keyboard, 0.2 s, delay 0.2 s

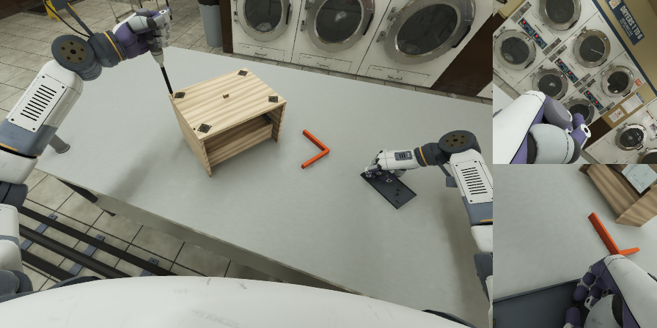R 443 590 362, -7 100 2, -96 -7 28, 2, tips 18 34 106, 18 60 107, 7 43 74, -10 40 66, -21 39 59. L -163 189 537, 100 -1 5, 5 7 -100, 0, tips 35 -65 102, 20 -39 67, 6 -37 67, -10 -33 63, -22 -31 61. Base. Camera 590, 0 81 58, 100 0 0

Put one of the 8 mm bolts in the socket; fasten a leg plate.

R> f3
